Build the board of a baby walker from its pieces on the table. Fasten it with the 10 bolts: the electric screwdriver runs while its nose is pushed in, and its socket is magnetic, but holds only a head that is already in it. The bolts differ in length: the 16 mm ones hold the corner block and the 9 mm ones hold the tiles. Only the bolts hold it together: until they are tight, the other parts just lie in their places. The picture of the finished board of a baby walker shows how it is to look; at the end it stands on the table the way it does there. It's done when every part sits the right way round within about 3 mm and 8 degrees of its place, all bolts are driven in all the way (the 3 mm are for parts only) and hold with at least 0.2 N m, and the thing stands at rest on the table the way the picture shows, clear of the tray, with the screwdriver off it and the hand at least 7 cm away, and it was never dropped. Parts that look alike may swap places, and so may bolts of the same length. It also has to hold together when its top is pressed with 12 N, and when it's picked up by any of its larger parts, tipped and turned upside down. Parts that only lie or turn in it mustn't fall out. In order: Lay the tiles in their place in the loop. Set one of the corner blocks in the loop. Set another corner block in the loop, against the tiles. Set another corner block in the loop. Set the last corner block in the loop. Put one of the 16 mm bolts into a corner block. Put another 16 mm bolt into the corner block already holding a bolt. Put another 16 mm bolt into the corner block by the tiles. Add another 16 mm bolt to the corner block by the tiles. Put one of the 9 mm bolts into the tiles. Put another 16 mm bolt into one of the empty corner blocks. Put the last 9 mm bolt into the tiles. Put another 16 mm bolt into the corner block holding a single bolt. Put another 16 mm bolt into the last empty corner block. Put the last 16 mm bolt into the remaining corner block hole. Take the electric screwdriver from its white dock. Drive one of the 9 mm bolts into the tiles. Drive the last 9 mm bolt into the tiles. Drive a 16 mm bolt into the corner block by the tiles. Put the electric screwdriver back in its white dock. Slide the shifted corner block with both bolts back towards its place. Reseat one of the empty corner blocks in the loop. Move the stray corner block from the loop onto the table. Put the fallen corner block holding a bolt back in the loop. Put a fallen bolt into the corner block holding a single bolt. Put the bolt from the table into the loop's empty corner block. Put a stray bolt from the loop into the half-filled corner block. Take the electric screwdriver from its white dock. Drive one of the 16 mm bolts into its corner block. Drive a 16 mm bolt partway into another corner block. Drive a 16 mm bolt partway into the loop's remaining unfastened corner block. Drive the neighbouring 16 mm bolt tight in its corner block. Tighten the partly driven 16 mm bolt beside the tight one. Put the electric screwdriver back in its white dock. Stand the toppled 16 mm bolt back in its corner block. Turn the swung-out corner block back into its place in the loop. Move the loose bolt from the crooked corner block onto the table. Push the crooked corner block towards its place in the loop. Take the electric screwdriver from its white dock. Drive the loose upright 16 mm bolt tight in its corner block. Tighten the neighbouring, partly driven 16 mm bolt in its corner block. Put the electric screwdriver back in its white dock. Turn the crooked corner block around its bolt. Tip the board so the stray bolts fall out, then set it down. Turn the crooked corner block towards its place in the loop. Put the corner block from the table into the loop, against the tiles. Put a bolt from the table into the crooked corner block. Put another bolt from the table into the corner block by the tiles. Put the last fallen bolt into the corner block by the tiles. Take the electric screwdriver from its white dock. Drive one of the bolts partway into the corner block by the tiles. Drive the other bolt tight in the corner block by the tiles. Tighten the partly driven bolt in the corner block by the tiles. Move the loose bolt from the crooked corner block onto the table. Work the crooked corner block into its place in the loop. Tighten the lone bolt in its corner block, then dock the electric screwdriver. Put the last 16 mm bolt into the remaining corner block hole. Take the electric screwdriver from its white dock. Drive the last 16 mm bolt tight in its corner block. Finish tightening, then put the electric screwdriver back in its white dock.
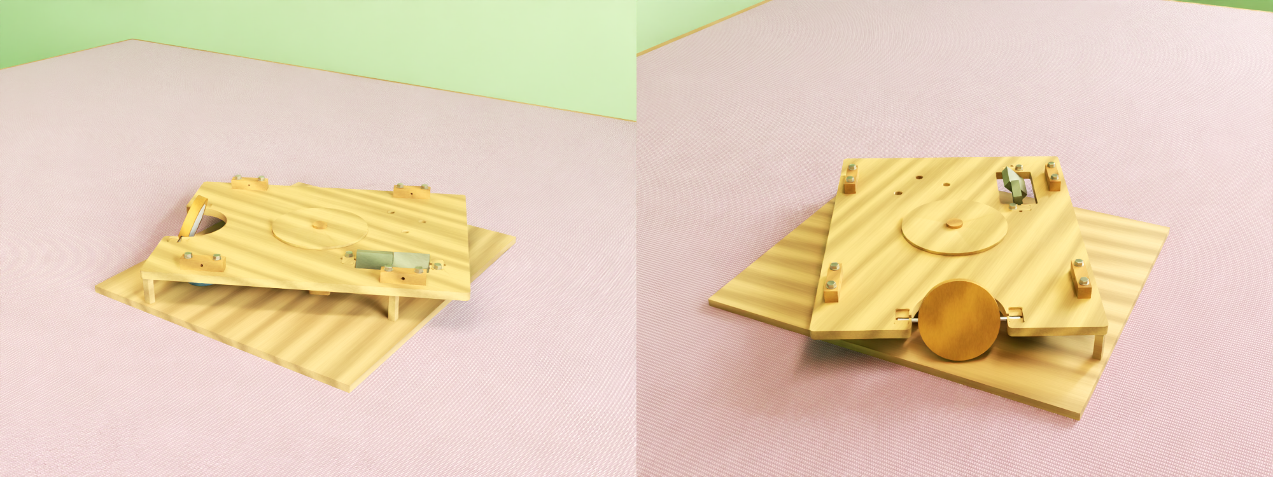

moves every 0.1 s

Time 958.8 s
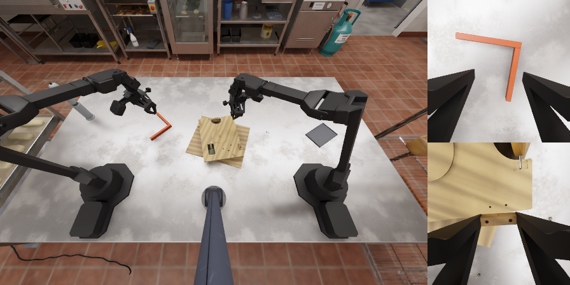C560 R522648368497600505486495599033 L424635365513598517578500438048 E500560

R501518501501492500500
R501517501
R500512501
hold
